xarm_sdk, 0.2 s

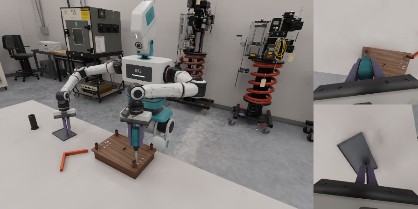R 480 -354 18, 13 16 -98, -77 64 0, 6. L 531 247 197, 1 0 -100, 26 -97 0, 37. Base. Camera 1070 628 687, -81 -42 -40, -48 88 4
right.set_servo_cartesian([479.6, -353.7, 17.8, 180.0, 12.0, -129.8])
right.set_gripper_position(41)
left.set_servo_cartesian([530.8, 247.1, 196.8, 179.8, -0.4, 14.9])
left.set_gripper_position(245)
base.move(0.0, 0.0, 0.0)

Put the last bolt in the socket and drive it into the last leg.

right.set_servo_cartesian([479.8, -353.7, 17.8, 180.0, 12.0, -129.8])
right.set_gripper_position(75)
left.set_servo_cartesian([531.8, 247.5, 192.8, 179.8, -0.4, 14.9])
left.set_gripper_position(0)
